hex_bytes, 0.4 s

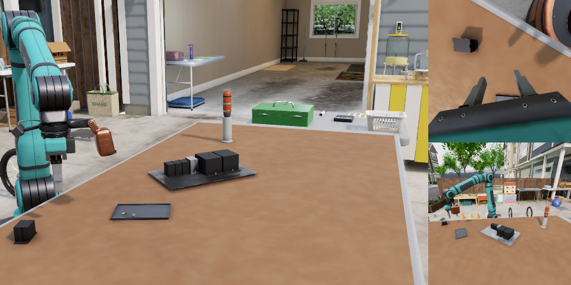R -389 375 1070, -2 100 -1, -33 0 94, 60. Camera 475, 0 25 97, 100 0 0

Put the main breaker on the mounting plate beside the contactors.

A6656D85B800760B02755
